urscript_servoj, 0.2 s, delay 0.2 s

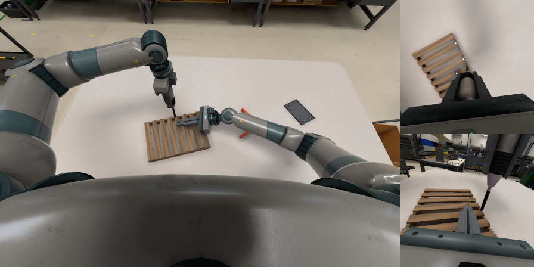R joints 34 28 -71 98 -85 28 -60, 473 118 50, 3 93 -36, 100 -3 0, 2. L joints 69 36 -78 115 -106 97 -15, 524 146 164, 0 0 -100, 100 -3 0, 36. Torso joints 767. Base. Camera 116 2 709, 42 1 -91, 2 -100 0
servoj([0.5852, 0.4862, -1.2455, 1.7049, -1.4817, 0.4973, -1.0552]) # right
rq_move(251) # right
servoj([1.1977, 0.6285, -1.3598, 2.0159, -1.8499, 1.6853, -0.2632]) # left
rq_move(184) # left
set_torso([0.767])
set_base([0.000, 0.000, 0.0000])

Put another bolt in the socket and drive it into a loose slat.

servoj([0.5778, 0.4820, -1.2416, 1.6920, -1.4705, 0.4995, -1.0768]) # right
rq_move(246) # right
servoj([1.1984, 0.6274, -1.3607, 2.0162, -1.8507, 1.6878, -0.2614]) # left
rq_move(254) # left
set_base([0.000, 0.000, 0.0005])
